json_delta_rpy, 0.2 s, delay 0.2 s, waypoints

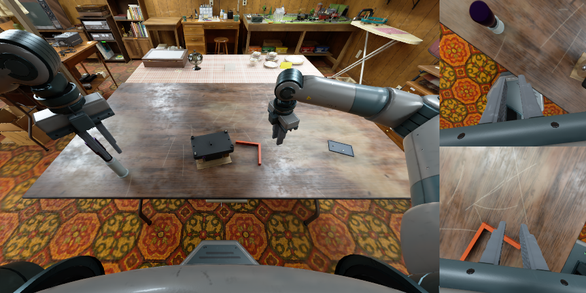R 564 -250 897, 8 -19 -98, -97 -26 -3, 27. L 407 331 1008, 0 0 -100, 70 -71 0, 22. Base. Head 0 50. Camera 132 1 1363, 64 0 -77, 0 -100 0

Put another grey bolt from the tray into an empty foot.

{"right": {"position": {"x": 19.8, "y": -111.8, "z": -21.0}, "rotation": {"roll": -15.5, "pitch": -3.9, "yaw": 1.2}}, "left": {"position": {"x": 0.1, "y": 0.3, "z": -0.3}}, "base": {"forward": 0.1, "left": -0.7, "turn_left": 0.0}, "head": {"pan": 0.0, "tilt": 0.1}}
